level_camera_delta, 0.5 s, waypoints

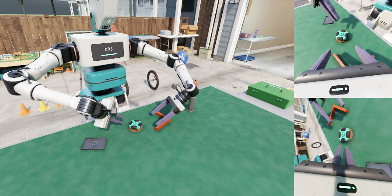R -131 505 663, 38 70 60, -24 70 -67, 13. L 64 528 720, -75 64 -15, -19 0 98, 103. Base. Camera 583, 1 48 88, 100 -2 0

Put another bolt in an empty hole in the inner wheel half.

R452506473496553563500
